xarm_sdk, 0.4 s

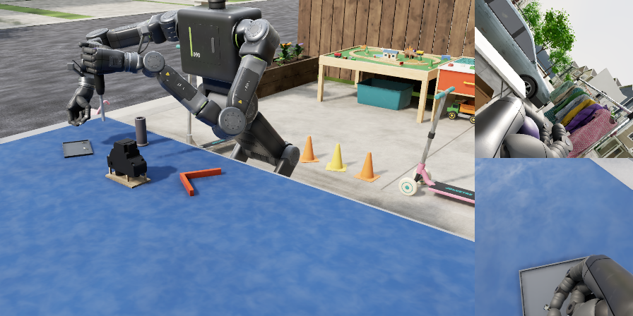R 482 -216 853, 17 66 -73, 48 -70 -52, 0, tips 18 41 106, 19 54 107, 7 44 69, -10 41 62, -22 40 55. L 548 -71 1141, 34 -94 10, -93 -35 -13, 0, tips 36 -63 103, 20 -36 69, 5 -35 69, -9 -31 64, -22 -32 59. Base. Camera 1397 1328 1423, -69 -62 -38, -66 75 0
right.set_servo_cartesian([482.0, -216.3, 853.1, -144.2, -26.2, 16.9])
right.set_gripper_position(0)
right.move_thumb(17.8, 40.5, 106.1)
right.move_index(19.2, 53.5, 107.3)
right.move_middle(6.7, 44.0, 69.4)
right.move_ring(-10.1, 41.3, 61.7)
right.move_little(-21.5, 40.4, 55.4)
left.set_servo_cartesian([547.8, -71.2, 1140.7, -50.7, -80.6, 160.8])
left.set_gripper_position(0)
left.move_thumb(35.5, -63.4, 102.9)
left.move_index(20.0, -36.4, 69.1)
left.move_middle(5.3, -34.7, 68.8)
left.move_ring(-8.7, -31.1, 64.3)
left.move_little(-21.9, -31.8, 59.4)
base.move(0.0, 0.0, 0.0)

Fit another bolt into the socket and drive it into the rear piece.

right.set_servo_cartesian([482.3, -207.0, 861.6, -137.8, -33.2, 20.1])
right.move_thumb(17.8, 41.4, 105.8)
right.move_index(19.4, 52.3, 106.4)
right.move_middle(6.6, 44.1, 69.6)
right.move_ring(-10.1, 41.3, 61.4)
right.move_little(-20.8, 40.5, 54.5)
left.set_servo_cartesian([538.4, -90.7, 1151.5, -50.9, -80.7, 160.4])
left.move_thumb(34.8, -65.6, 102.3)
left.move_index(21.7, -46.3, 56.0)
left.move_middle(5.5, -44.2, 60.8)
left.move_ring(-9.9, -41.1, 54.9)
left.move_little(-21.8, -39.7, 49.3)
base.move(0.0, 0.1, 0.0)
